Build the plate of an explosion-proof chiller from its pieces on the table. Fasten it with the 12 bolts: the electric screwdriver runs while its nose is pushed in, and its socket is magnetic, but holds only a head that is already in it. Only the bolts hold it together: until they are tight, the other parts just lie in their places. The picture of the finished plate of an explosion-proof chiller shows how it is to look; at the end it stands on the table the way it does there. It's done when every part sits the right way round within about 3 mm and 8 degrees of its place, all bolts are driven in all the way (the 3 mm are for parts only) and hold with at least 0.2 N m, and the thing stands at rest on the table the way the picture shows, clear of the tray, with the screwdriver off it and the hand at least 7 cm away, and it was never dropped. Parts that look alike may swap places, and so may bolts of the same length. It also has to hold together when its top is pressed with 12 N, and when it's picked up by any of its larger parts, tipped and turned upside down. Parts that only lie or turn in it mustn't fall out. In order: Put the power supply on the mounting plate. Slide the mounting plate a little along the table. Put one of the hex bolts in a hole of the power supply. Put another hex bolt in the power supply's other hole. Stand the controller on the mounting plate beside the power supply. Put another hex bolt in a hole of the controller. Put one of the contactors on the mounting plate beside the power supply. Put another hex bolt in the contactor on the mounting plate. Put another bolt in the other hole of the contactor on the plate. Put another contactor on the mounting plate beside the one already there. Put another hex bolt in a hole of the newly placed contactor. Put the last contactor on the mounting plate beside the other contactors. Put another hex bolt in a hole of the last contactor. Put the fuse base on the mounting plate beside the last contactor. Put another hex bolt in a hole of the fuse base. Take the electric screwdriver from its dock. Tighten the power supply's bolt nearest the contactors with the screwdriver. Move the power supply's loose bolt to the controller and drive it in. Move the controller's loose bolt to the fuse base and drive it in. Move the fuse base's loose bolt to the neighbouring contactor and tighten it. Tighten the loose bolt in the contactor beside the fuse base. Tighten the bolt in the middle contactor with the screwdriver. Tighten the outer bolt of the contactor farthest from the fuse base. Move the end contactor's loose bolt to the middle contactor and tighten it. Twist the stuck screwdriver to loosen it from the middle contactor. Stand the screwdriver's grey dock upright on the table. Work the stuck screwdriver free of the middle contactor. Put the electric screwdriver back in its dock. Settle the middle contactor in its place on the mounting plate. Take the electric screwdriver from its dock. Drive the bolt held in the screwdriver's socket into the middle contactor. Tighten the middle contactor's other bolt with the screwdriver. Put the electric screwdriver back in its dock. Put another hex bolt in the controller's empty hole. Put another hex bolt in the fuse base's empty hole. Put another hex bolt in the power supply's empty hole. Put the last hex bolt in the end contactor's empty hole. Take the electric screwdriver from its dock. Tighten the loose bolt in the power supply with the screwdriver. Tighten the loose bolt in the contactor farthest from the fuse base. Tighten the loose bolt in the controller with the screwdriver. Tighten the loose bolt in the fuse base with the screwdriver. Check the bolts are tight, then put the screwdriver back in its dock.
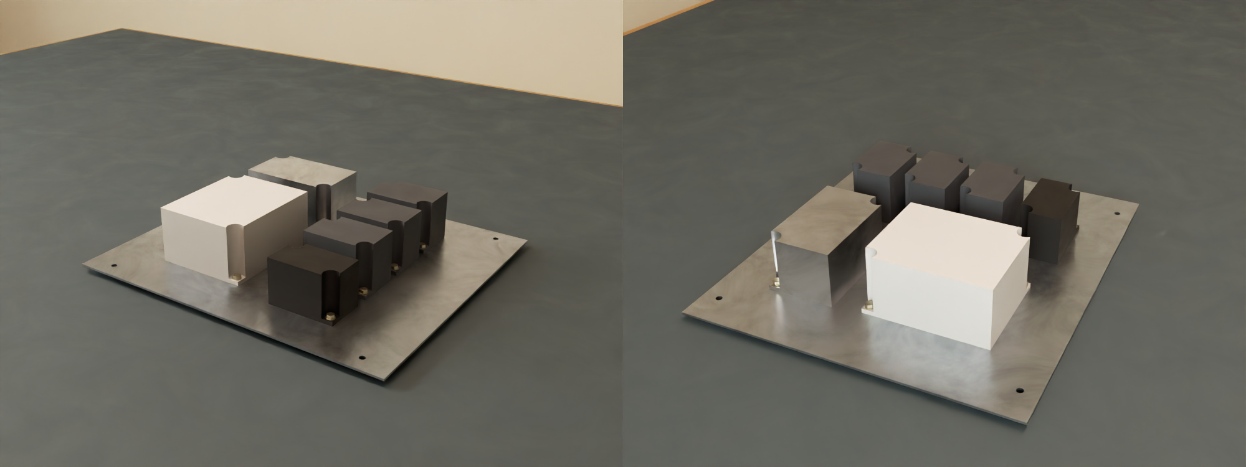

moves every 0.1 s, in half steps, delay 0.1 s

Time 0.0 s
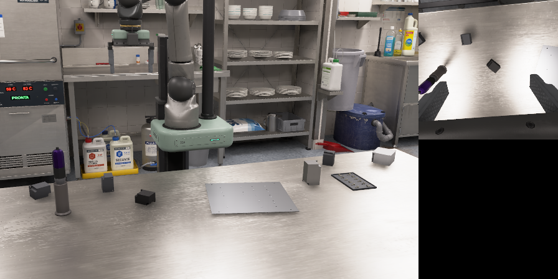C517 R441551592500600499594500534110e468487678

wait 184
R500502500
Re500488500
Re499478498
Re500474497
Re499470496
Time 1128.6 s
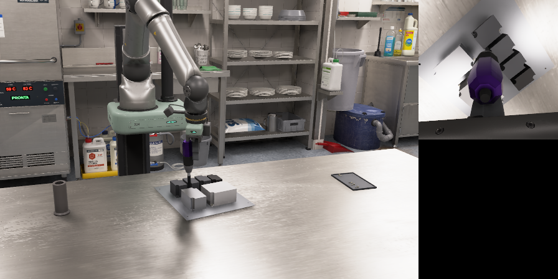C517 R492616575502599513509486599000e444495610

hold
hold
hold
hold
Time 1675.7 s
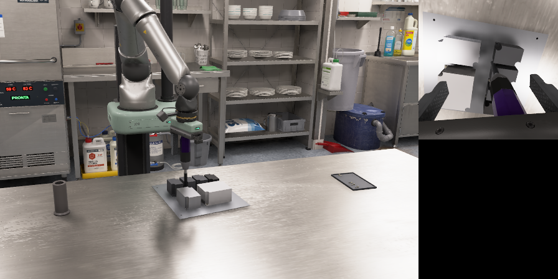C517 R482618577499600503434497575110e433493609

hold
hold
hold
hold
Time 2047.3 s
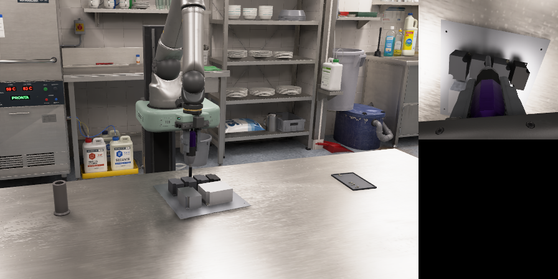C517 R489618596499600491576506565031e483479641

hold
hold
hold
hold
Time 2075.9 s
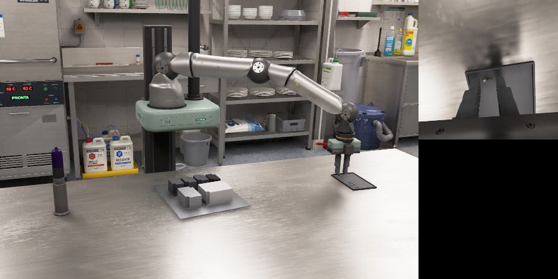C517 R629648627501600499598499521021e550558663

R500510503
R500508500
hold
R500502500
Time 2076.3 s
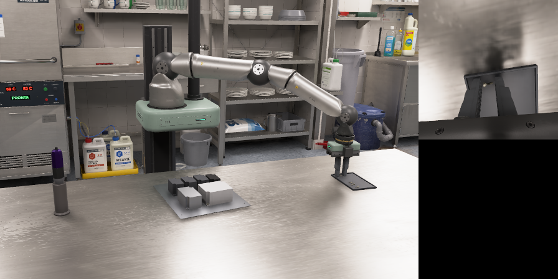C517 R629651627501600499598499521018e550560663

R500502500500500500497
hold
R500502500500500500497
hold
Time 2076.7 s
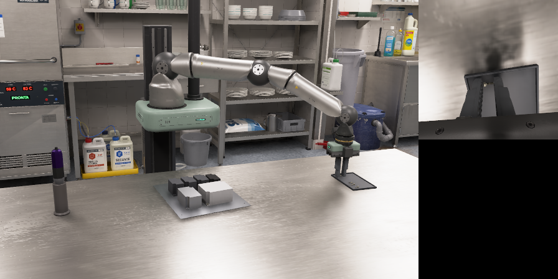C517 R629651627501600499598499521015e550560663

R501502502500500500497
hold
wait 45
R502498499
R502496499
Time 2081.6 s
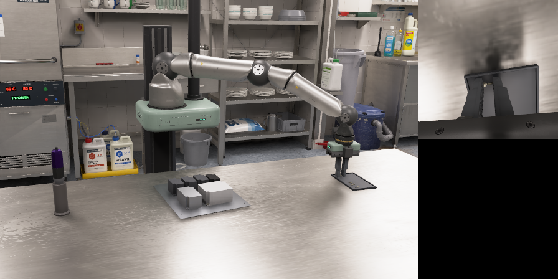C517 R629651627501600498598499521013e550560663

R500492497
R499490493
R501492489
R501498486
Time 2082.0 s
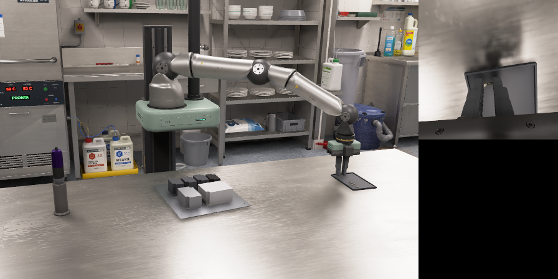C517 R629649626501600499598499521013e549560662

R500502487
R502504490
R503506495
R500508497
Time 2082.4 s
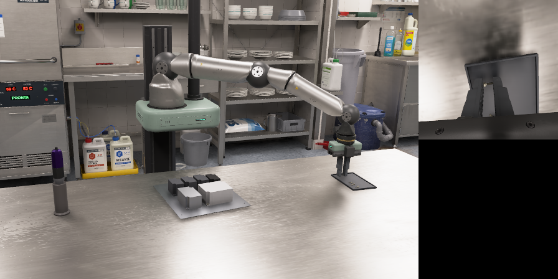C517 R629649624501600499598499521013e549563660

R500506500
hold
hold
R500500500500500500505
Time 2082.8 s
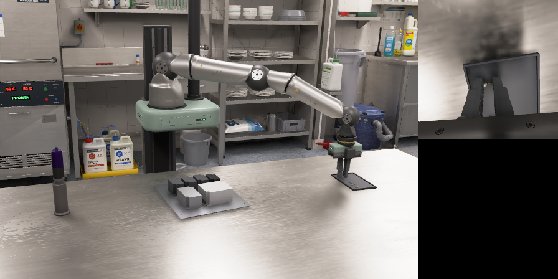C517 R629651624501600499598499521013e548564659

hold
hold
hold
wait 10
R498496501
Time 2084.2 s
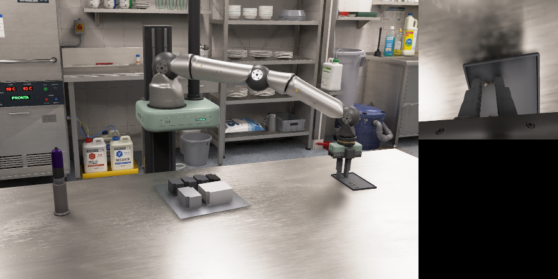C517 R629651624501600499598499521018e548564659

R496488501
R493480504
R490480503
R491478505
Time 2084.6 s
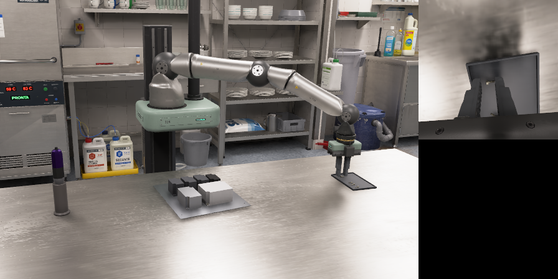C517 R628648624501600499598499521018e549559661

R493482504
R494488502
R496494501
Re502500509
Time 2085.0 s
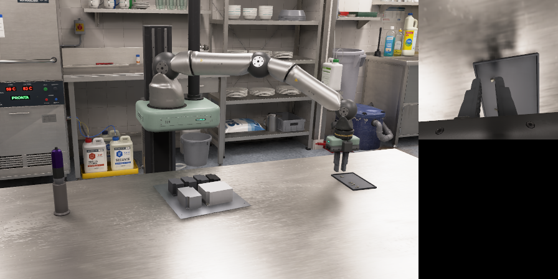C517 R627644625501600499598499521018e550552663

R500498500
hold
hold
hold
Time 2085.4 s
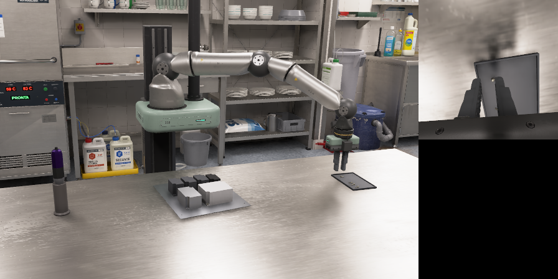C517 R626644625501600499598499521018e550552664

hold
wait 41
R500496500501502502504
R500484500506508500500
R498470501511516501500
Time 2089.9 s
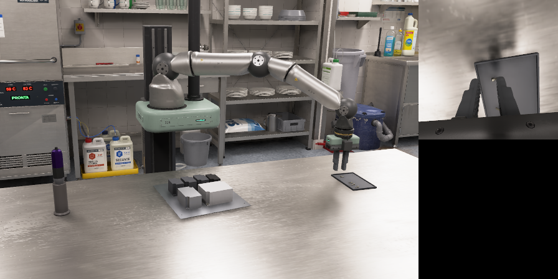C517 R626643625501600500598500520022e550552664

R497452503520528502500
R498448504527538501500
R500454506531544500500
R501468504534548497500
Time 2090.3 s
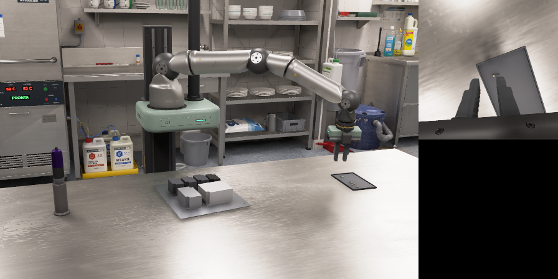C517 R626633625502599516600498496022e548548659

R501482504536552493500
R503492503535552489500
R504496502534552484500
R506496500531552481500
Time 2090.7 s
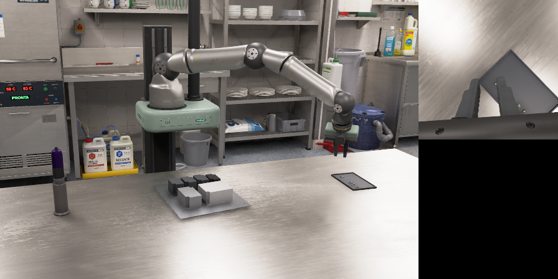C517 R626630625520591537590498457022e544543651

R504494499529552478500
R506494498526552475500e471448472
R506496495524552472500
R506506492522552471500
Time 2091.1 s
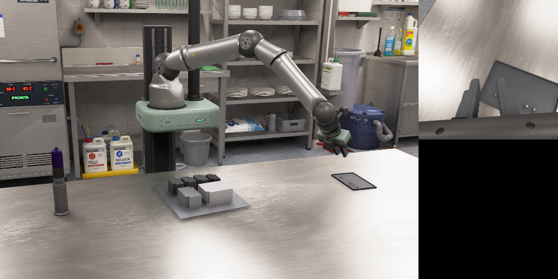C517 R626629625551575541565497424022e538532645

R505522490518548472500e466498447
R505540490514544473500
R504552492509538474500e481542453
R499554490506532479500
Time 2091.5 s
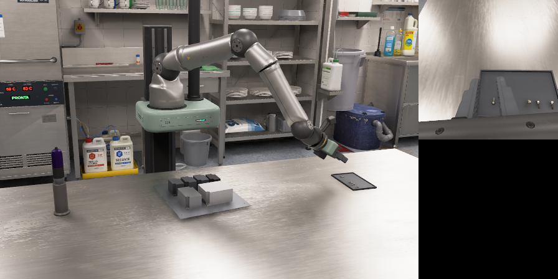C517 R627636623578557527534498406022e531530634

R499544493504522486500
R499528496501512492500
R499512498
hold
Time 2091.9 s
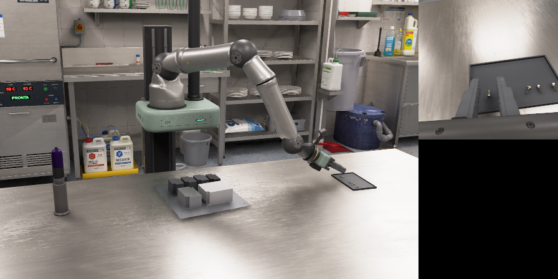C517 R626644622586549516520497402022e530539629

hold
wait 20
R500500500500500500489
R500504500
R503508500
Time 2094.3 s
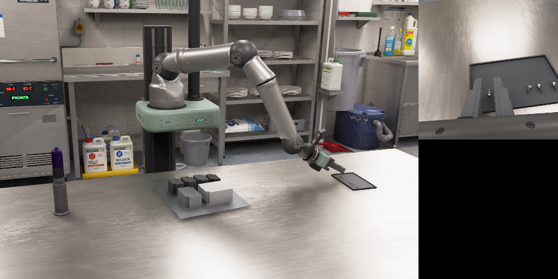C517 R626644622586549516520497402011e530539629

R504512502
R503516503500498500500
R501516502
R502516499502498499500
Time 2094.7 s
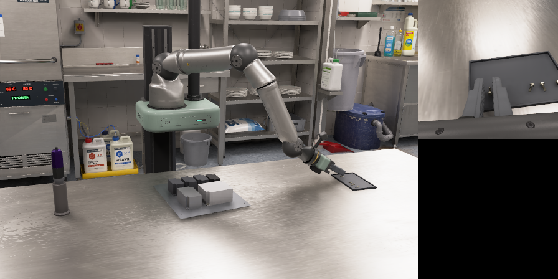C517 R627647623586549517521497402011e531542629

R500514500
R500508500
R502504499
hold
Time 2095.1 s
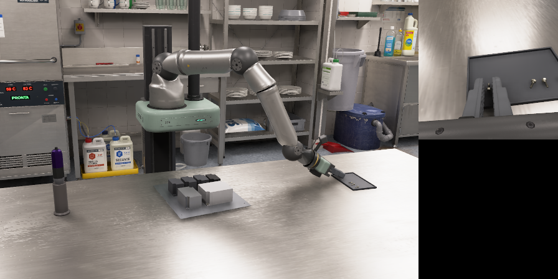C517 R627650623586548518522498402011e531545629

hold
R498504501498500501489
hold
R500504500501500502500
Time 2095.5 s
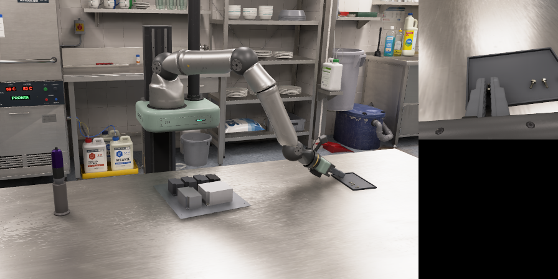C517 R627650622586548518522497402006e531545629

hold
hold
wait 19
R498498501
R497490500
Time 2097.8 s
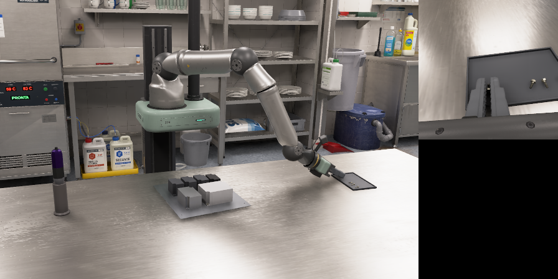C517 R627650622586548518522498402006e531545629

R485480494498496507500
R465476490494492515500
R442480487494486526500
R422486482490480535500e488432513
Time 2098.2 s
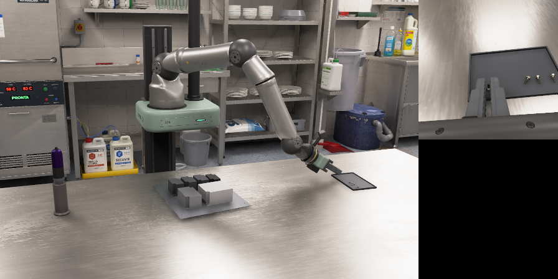C517 R621646621581555520526497403006e529539628

R407492477487476540500
R400496475484476543500
R396496470482476544500
R393496470479474544500e519456557
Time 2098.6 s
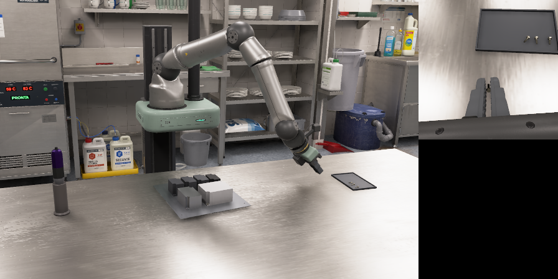C517 R601644615557579524543497410006e527524633

R390494469476474543500
R391492467475474542500
R391490464474476540500
R391488464471476540500
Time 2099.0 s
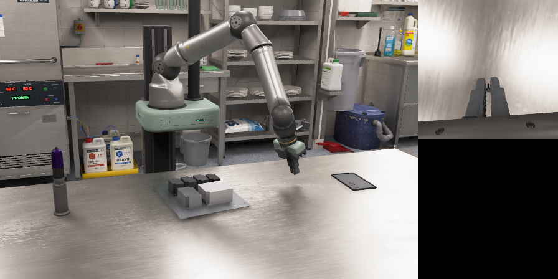C517 R577641608525595517560498420006e530515644

R394488464468474537500
R395490463467474536500e523490564
R394490464466476534500
R394488464463474534500
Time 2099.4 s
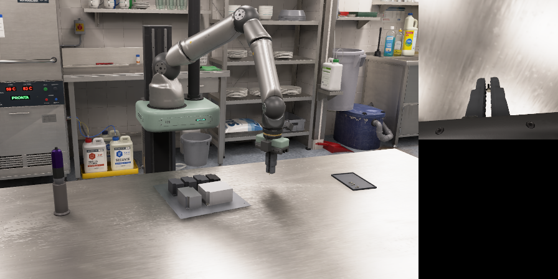C517 R551638599494599492576499435006e535510659

R396484460462474532500
R397482459462476529500
R403486459461476525500
R410492461461478522500
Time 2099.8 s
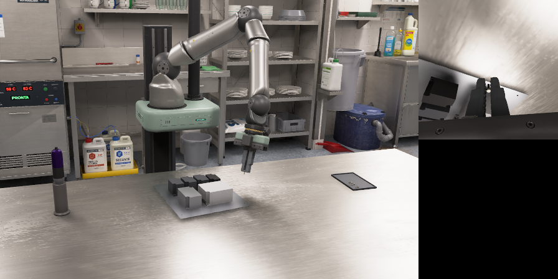C517 R532635592479592466586500449006e538511668

R426500465469482519500
R444508471478486514500
R463512478488492508500
R484514487494498502500
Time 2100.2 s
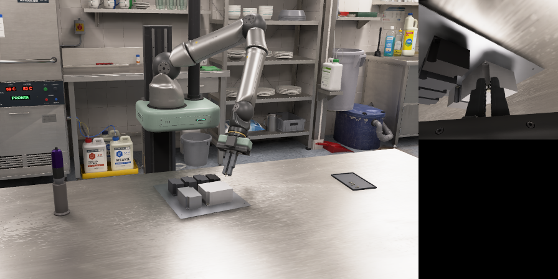C517 R517635585475580445592501460006e542517673

R493512495
R499504498
hold
hold
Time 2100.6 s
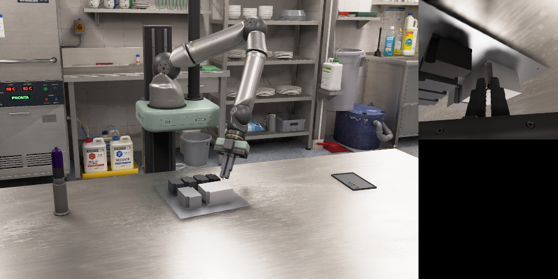C517 R516637584475579444592501460006e543520672

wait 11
R500502500
R500508497
R500518497
R499528496
R498534494
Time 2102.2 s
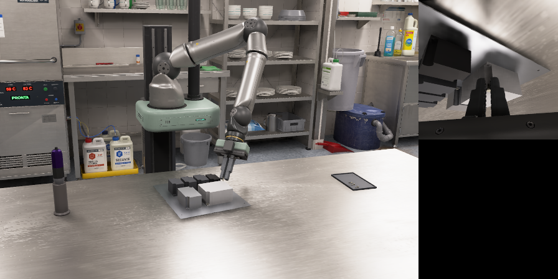C517 R516639584475579444592501460006e544521671

R496532493
R496526493
R496518495
R499512496
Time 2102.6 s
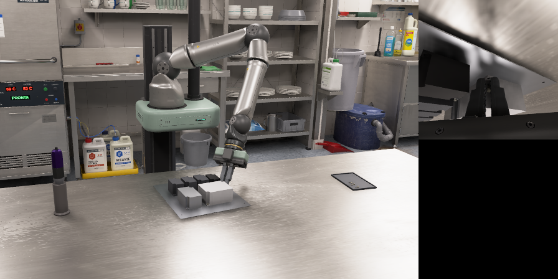C517 R515646582475579444592501460006e545527667

R502508499502498499500
R502508499
R502506499503500497500
hold
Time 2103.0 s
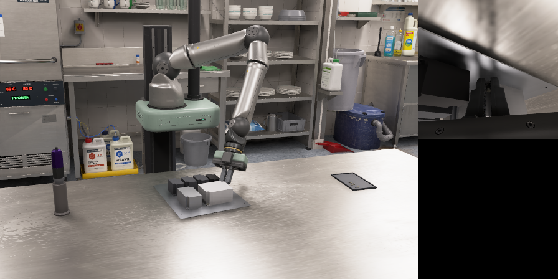C517 R515648582475579444592501460006e545528665

hold
hold
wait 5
R504502499
R504500499498500501500
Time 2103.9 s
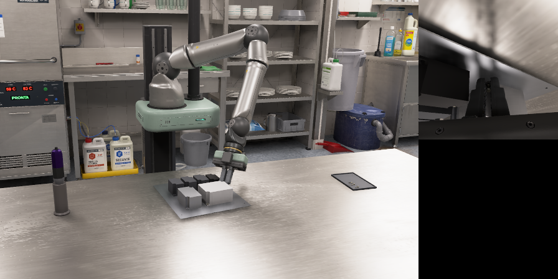C517 R515648582475580445592501460006e544527663

R504498499
R503498500497498500500
R499500498
R499504498502500499500
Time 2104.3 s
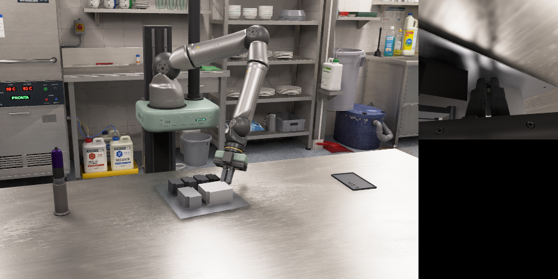C517 R515647582475579444592500460006e545528665

R500504500
R500504500503500500500
hold
hold
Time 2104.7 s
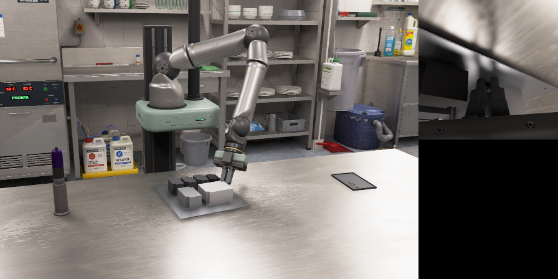C517 R515648582475580445592501460006e544527664

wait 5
R500502500500500500500
R502500499498500501500
R500498497
R500498497497500500500
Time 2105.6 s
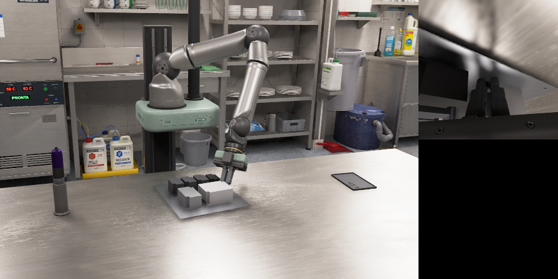C517 R515648582475580445592501460006e545528665

R500500497
R500502497500500500500
R502504499504500499500
R502504499
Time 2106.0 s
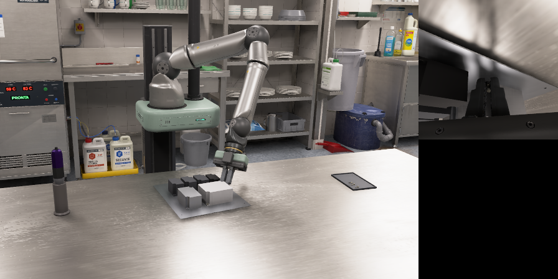C517 R515648582475580445592501460006e545528665

hold
hold
hold
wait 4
R500502500497498500500
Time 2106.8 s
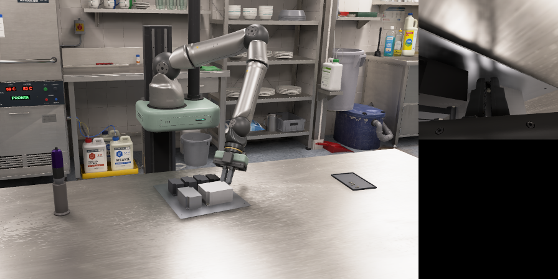C517 R515648582475580446592501460006e544527664

R500500500
R497498500497500503500
hold
R497502500500500500500
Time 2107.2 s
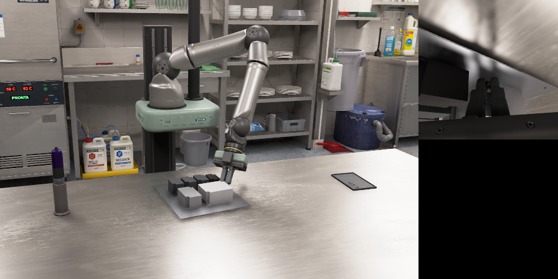C517 R515647582475579444592501460006e545528665

R499506498503500497500
hold
R499506498503500500500
hold
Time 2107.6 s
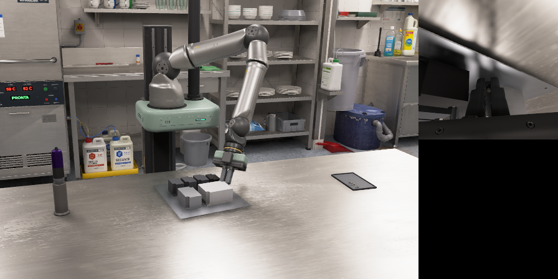C517 R515648582476580445592501460006e544527664

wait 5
R500504500
R502502499500500500500
R502500499497500500500
R502498499496500501500
hold
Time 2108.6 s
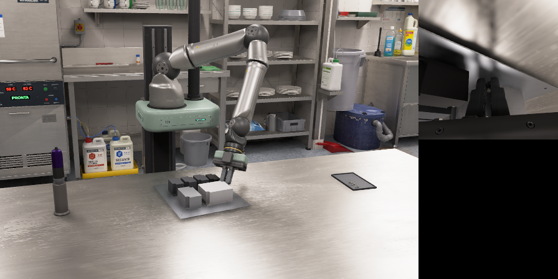C517 R515648582476580445592501460006e545527664

R500502500
R500506500503500500500
R500506500504500499500
hold
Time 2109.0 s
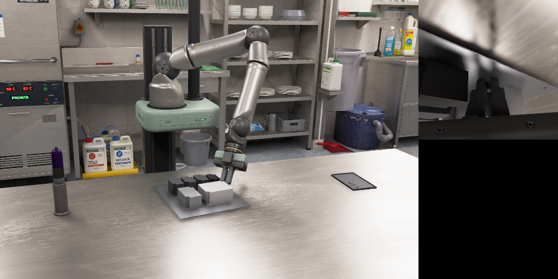C517 R515648582475579444592501460006e545528665

hold
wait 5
R500502500
R500500500500500500500
R499498498498500501500
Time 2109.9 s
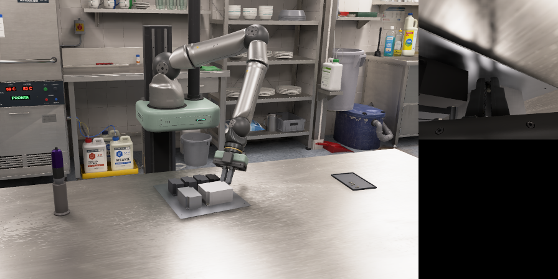C517 R515648582475580445592501460006e544527664

R500498497496500501500
R499500496497500500500
R497504497502500499500
R499506498
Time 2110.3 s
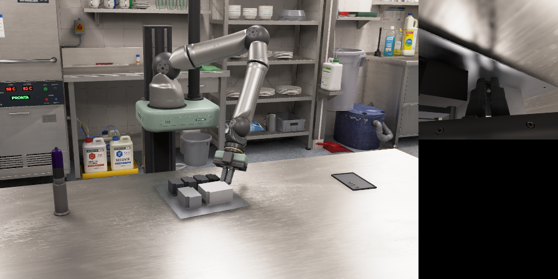C517 R515647582475579444592501461006e545528665

R500506497503500500500
hold
R500506497502500499500
hold
